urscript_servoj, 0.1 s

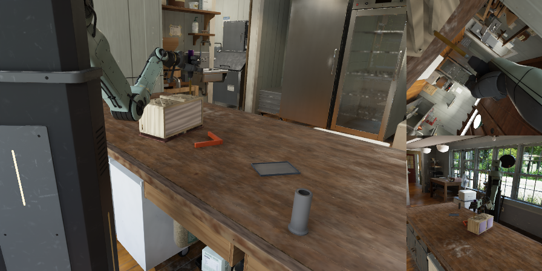R joints 15 36 88 -44 -50 -55, 778 -364 319, 9 -99 -6, 99 9 -6, 0, tips 44 76 123, 27 50 77, 7 48 77, -14 45 71. Torso joints 549. Base. Camera -622 -312 425, 95 -3 -32, -3 -100 2
servoj([0.2632, 0.6366, 1.5329, -0.7757, -0.8701, -0.9579])
rq_move(255)
set_thumb([0.044, 0.076, 0.123])
set_index([0.027, 0.050, 0.077])
set_middle([0.007, 0.048, 0.077])
set_ring([-0.014, 0.045, 0.071])
set_torso([0.549])
set_base([0.000, 0.000, 0.0000])

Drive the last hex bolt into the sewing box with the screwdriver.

servoj([0.2633, 0.6335, 1.5236, -0.7851, -0.8619, -0.9503])
set_thumb([0.043, 0.078, 0.122])
set_index([0.028, 0.057, 0.070])
set_middle([0.007, 0.050, 0.076])
set_ring([-0.014, 0.045, 0.070])
set_base([0.000, 0.000, 0.0001])
